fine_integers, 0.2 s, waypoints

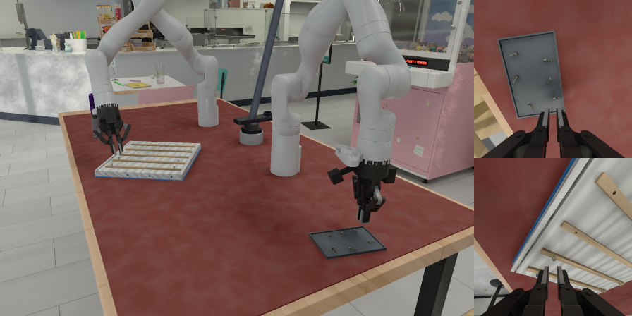R 556 25 71, -4 44 -90, -100 0 5, 12. L 113 735 61, -1 -1 -100, -38 -92 2, 10. Camera 730 1251 489, -44 -82 -36, -88 47 0
55619,2488,7144,-19772,20014,5069,1211,11327,73505,6062,30677,-6123,-173,1000

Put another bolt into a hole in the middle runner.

55620,2483,7151,-19775,20018,5062,1212,11232,73614,5142,30316,-8096,-7,1000
